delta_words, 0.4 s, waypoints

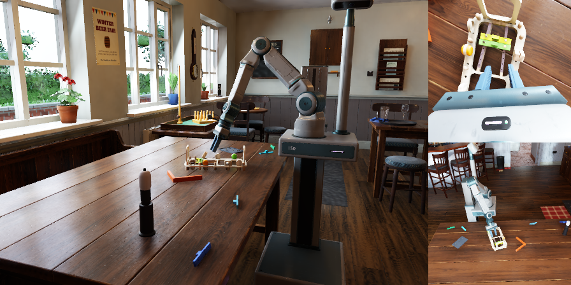R -3 355 1630, -41 91 -10, -23 0 97, 35. Base. Camera 444, 0 19 98, 100 0 0

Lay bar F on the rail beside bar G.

R right 65 up 13 away 75 tipaway 3 ccw 27 tipright 6 open 34 B500500500
